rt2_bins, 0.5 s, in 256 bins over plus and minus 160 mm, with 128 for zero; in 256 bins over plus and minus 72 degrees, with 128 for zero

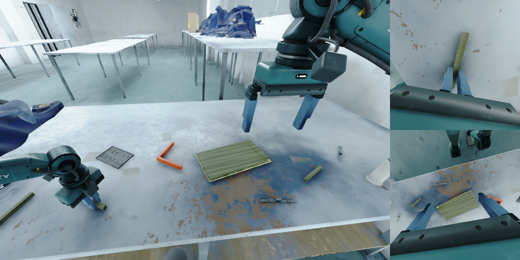R 364 -203 1101, 0 0 -100, 2 100 0, 107. L 424 308 777, 0 0 -100, 91 -42 0, 11. Base. Camera 117 -9 1272, 82 -8 -57, -10 -99 0

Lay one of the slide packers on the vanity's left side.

0 149 138 107 131 137 63 163 137 80 167 107 122 112 254 128 128 128
